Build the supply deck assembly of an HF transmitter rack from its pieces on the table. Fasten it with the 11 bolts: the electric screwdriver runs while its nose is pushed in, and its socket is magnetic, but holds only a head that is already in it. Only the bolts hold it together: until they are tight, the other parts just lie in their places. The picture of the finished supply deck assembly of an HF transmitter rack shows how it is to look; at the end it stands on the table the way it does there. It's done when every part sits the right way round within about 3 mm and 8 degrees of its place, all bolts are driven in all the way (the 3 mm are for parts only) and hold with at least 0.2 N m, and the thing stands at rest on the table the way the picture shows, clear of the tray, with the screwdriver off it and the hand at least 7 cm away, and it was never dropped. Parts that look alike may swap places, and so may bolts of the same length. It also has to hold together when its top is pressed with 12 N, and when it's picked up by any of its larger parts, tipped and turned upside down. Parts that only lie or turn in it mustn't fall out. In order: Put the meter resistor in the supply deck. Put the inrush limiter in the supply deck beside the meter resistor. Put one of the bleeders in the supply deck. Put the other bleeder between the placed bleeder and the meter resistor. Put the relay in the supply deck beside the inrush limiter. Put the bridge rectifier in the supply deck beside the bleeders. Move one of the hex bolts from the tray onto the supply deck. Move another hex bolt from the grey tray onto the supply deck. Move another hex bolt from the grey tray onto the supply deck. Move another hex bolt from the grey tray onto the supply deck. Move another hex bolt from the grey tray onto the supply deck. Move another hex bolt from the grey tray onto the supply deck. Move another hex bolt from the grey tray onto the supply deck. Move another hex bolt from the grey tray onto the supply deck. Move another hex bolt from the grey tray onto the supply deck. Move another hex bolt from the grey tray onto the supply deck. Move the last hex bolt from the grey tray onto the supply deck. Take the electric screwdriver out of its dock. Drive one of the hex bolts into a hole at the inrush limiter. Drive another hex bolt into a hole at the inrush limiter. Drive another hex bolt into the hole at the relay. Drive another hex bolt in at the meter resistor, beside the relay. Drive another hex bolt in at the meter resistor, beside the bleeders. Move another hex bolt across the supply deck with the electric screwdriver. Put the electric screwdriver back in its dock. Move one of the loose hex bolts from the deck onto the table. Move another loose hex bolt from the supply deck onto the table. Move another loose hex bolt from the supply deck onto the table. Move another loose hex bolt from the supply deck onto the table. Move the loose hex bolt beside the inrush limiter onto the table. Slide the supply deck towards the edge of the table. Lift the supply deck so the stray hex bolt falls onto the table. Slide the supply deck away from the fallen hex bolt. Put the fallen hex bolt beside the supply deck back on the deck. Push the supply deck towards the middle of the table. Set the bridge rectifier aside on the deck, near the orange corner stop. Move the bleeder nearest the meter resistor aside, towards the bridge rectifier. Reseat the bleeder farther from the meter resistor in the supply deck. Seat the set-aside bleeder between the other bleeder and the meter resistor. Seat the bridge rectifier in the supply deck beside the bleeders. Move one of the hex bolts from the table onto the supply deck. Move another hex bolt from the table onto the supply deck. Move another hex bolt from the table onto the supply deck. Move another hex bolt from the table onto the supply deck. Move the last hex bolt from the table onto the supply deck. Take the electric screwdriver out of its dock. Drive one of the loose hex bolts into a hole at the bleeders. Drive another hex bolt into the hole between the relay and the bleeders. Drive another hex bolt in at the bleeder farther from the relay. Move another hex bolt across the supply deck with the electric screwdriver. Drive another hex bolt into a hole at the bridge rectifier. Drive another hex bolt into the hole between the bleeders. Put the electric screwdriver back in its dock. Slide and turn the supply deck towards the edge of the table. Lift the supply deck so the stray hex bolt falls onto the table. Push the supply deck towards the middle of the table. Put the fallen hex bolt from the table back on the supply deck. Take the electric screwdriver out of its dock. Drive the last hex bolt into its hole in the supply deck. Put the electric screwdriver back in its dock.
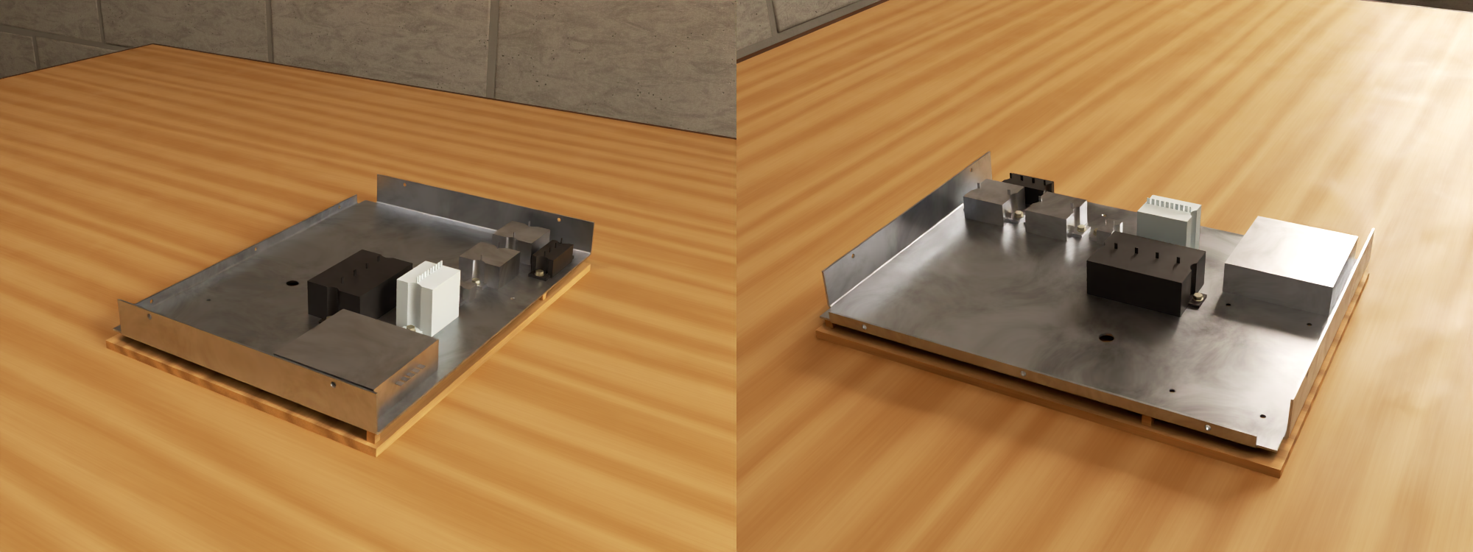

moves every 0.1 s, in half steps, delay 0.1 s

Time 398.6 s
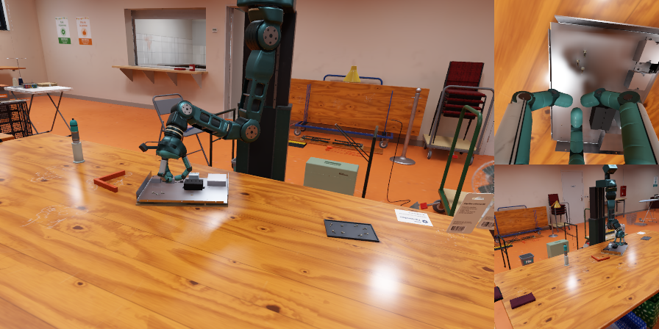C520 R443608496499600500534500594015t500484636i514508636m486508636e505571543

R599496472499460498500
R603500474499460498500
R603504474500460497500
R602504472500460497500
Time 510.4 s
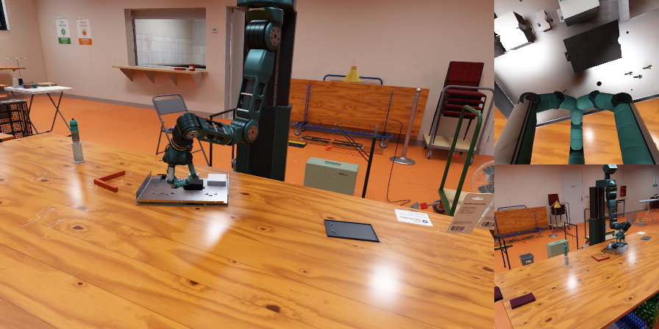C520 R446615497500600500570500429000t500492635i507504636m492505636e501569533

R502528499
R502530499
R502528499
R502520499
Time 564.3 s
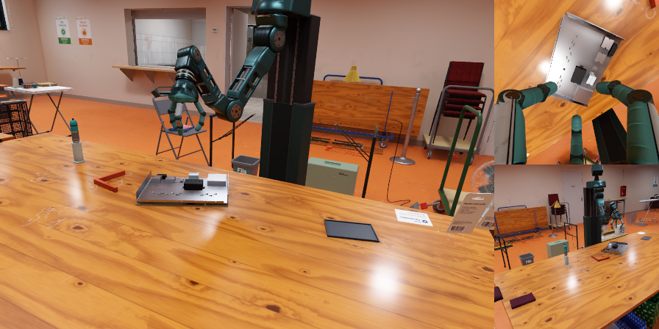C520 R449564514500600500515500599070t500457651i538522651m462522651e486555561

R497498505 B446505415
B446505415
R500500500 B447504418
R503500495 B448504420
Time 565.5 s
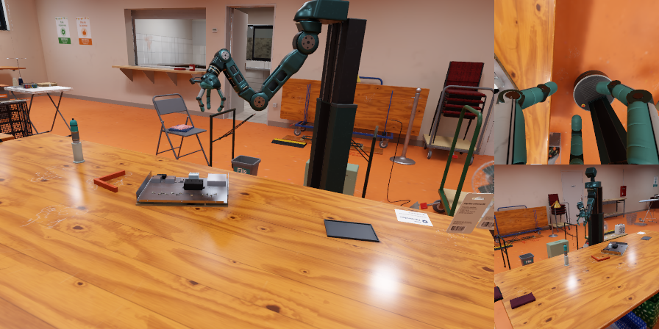C520 R462564617499600500571501570070t500457651i538522651m462522651e519555633

R504500468502494499500 B478502468
R503500469502494499500 B483501475
R502500467500494500500 B489501484
R502502465500492500500 B495501491
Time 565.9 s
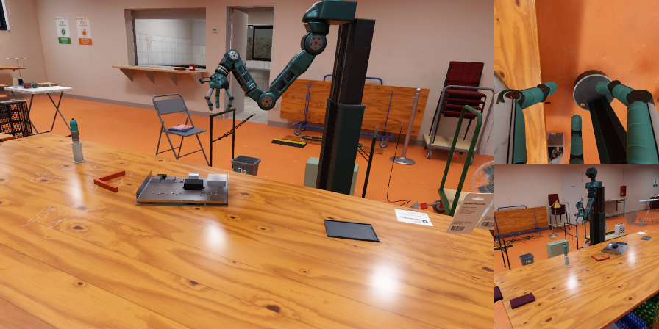C520 R470564626500600500575500566070t500457651i538522651m462522651e528555638

R500502466500492500500 B501501496
R501502473500494500500 B508501498
R500502482 B516501499
R500502490500498500500 B524501498
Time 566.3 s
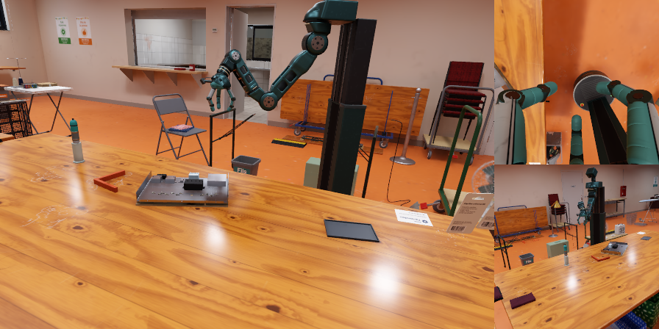C520 R471564620499600500572500569070t500457651i538522651m462522651e528555635

B532501497
R496502501 B539500497
B546500499
R497502500 B553500501
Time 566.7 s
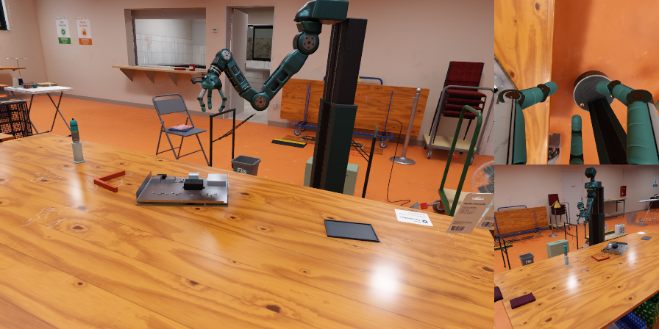C520 R459564615499600500570500571070t500457651i538522651m462522651e516555632

R498502494 B559500503
R499502493 B564500503
R498502494500498500500 B567500505
B570500506
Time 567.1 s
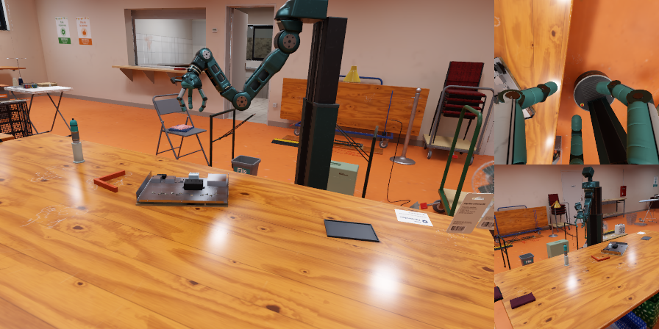C520 R436564609499600500569500573070t500457651i538522651m462522651e492555628

R500500497 B572500507
R500500497 B573499507
R500500497 B573499508
R500500497500498500500 B572500510
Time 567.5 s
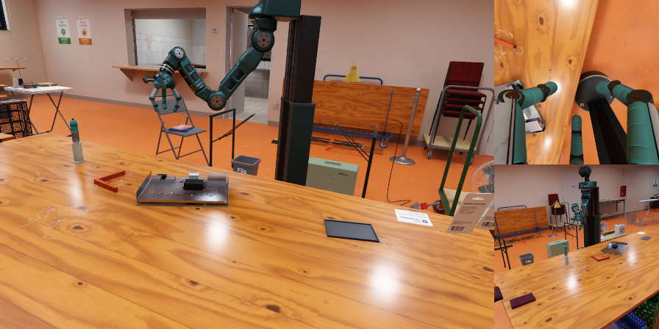C520 R407564601499600500566501575070t500457651i538522651m462522651e463555622

R502500496 B570500511
R505498496 B568500510
B563500509
B558500509
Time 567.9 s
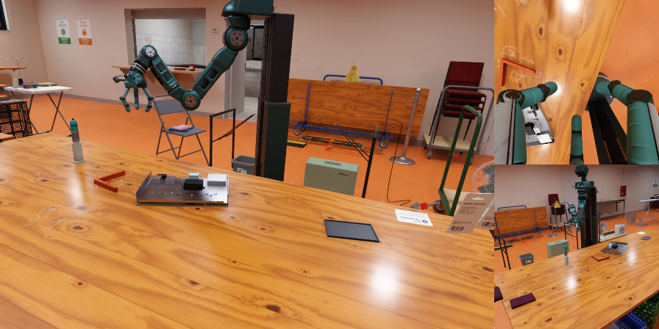C520 R378564592499600500563501577070t500457651i538522651m462522651e434555615

B553499508
R503498503 B547500508
B539500509
R503498500500500500500 B532500506
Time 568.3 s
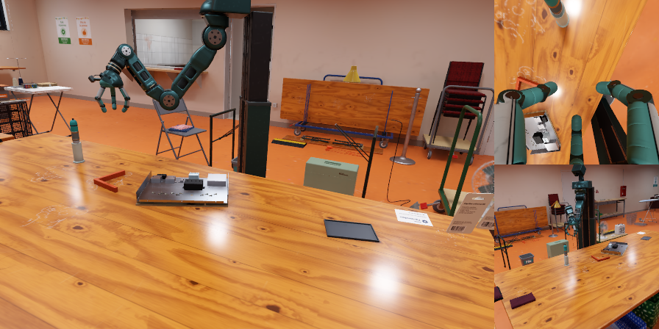C520 R357564585499600500562500579070t500457651i538522651m462522651e412555609

R503498503500502500500 B524499503
R501498507 B515499503
R502498509 B507499503
hold
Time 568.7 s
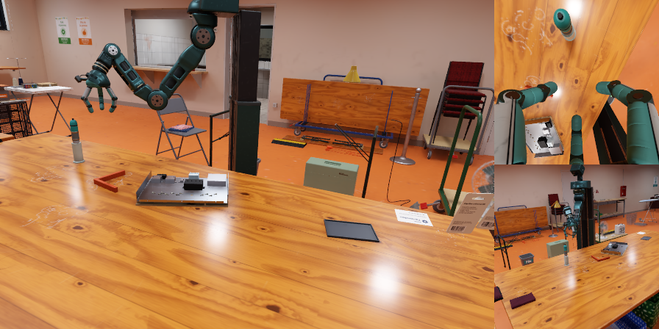C520 R346565582500600500562500579070t500457651i538522651m462522651e401555606

R503498503
R500500503
R497500503500502500500
R497500503
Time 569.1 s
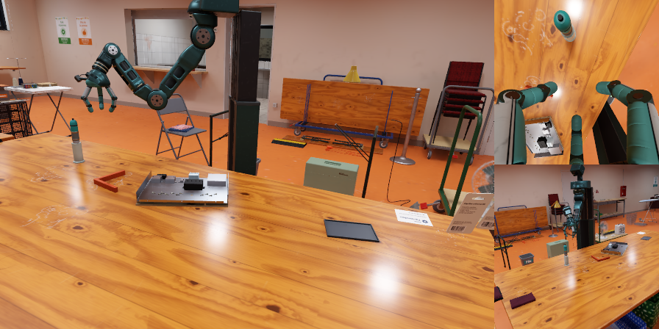C520 R346564582499600500561500579070t500457651i538522651m462522651e401555606

hold
hold
hold
hold
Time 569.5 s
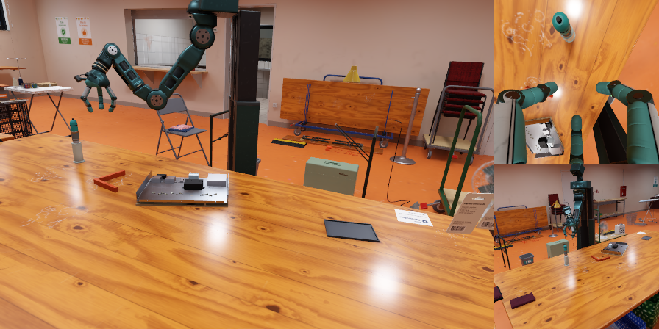C520 R346564583499600500562500578070t500457651i538522651m462522651e401555606

hold
B500500500
hold
R494500499
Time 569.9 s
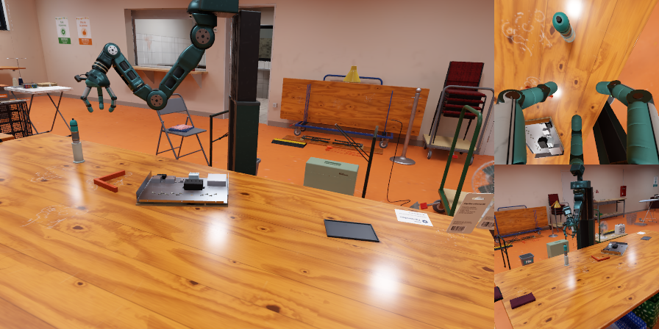C520 R346564583499600500562500579070t500457651i538522651m462522651e401555606

R483500498
R463498497
R446498498500502500500
R428498498
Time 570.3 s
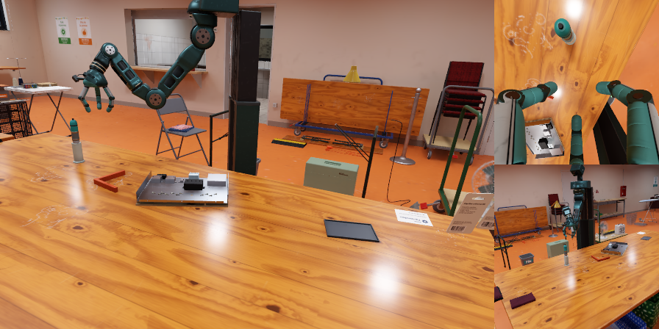C520 R342564582500600500562500579070t500457651i538522651m462522651e399553606

R417498494500502500500
R418500492
R428502492498502501500
R445502494
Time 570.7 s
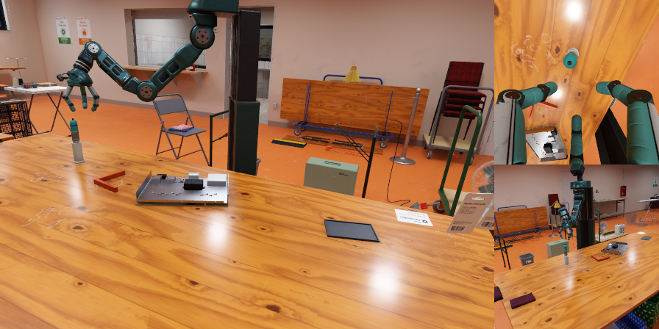C520 R326564581501600500563499578070t500457651i538522651m462522651e389545605

R463500497
R483500498
R494500499
hold
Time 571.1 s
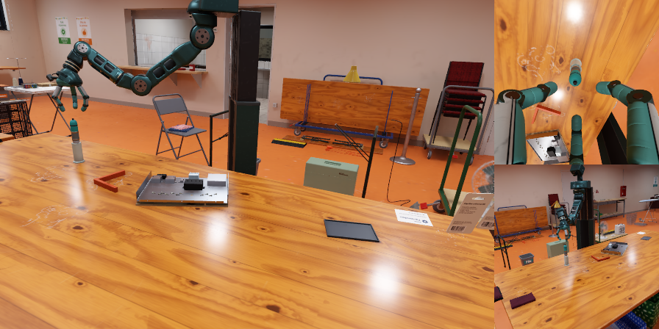C520 R318564580500600500564500577070t500457651i538522651m462522651e385540605

hold
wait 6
R499504498
R496508498
R496516498
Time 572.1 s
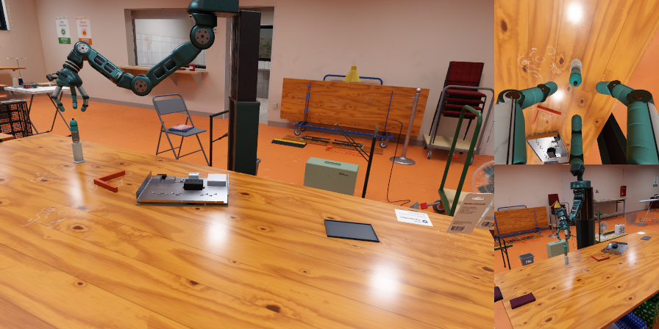C520 R317565580500600500563500577070t500457651i538522651m462522651e385540605

R496522498
R494536499
R494546499
R497554500
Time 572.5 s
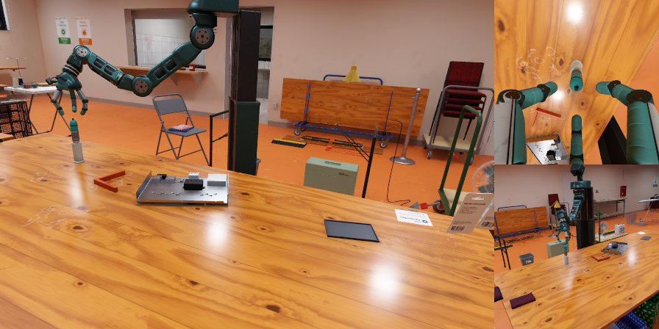C520 R316569580500600500563500577070t500457651i538522651m462522651e386541605

R500556500
R503562500
R502564499
R499564498
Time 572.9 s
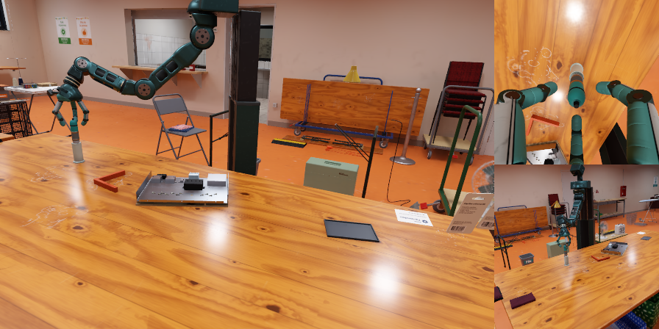C520 R316581580500600500563500577070t500457651i538522651m462522651e389544606

R496558498
R497548500
R500538500
R500526500
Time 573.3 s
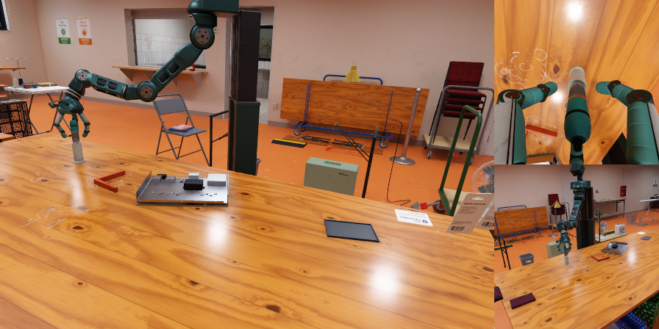C520 R316594580500600500563500577070t500457651i538522651m462522651e391546606

R500518500
R498514501
R501512502
R500508500
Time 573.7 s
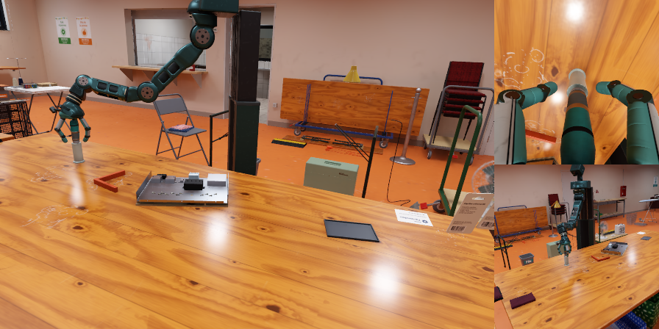C520 R316598580500600500563500577070t500457651i538522651m462522651e391547606

R499506498
hold
hold
Rt500502498i498499498m501499498
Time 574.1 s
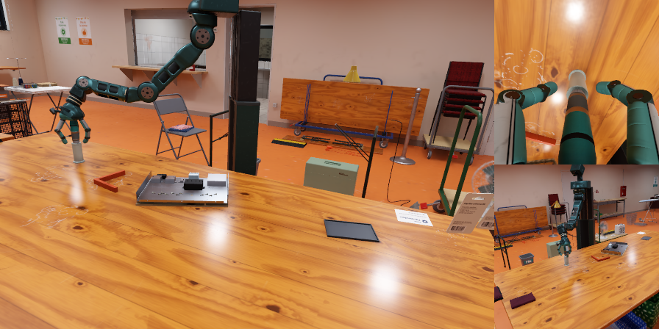C520 R316599580500600499563501577070t500457651i538522651m462522651e391547606

Rt500506492i493496490m506496490
Rt500509488i491495486m509495486
Rt500509493i498499500m502499500
Rt500507498i492495498m508495498
Rt500512496i483490493m517490493
